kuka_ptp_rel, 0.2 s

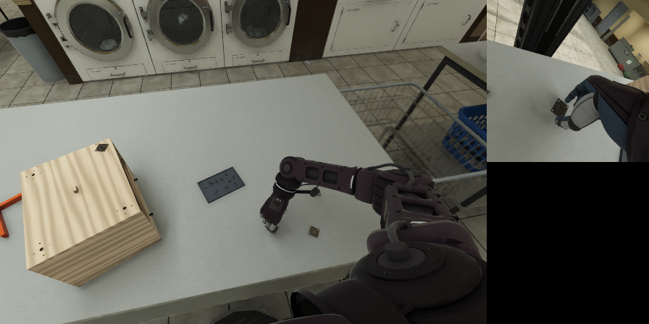R joints 31 53 -63 78 100 -72 -112, 344 -251 25, 0 0 -100, -50 87 0, 18, tips 12 18 105, 13 60 105, 6 37 62, -9 34 55, -17 33 50. Torso joints 755. Base. Head -26 51. Camera 119 -36 710, 56 -27 -78, -44 -90 0

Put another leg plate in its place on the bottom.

PTP_REL {A1 0.03, A2 -0.91, A3 -0.14, A4 -1.39, A5 -0.22, A6 -0.19, A7 -1.03}
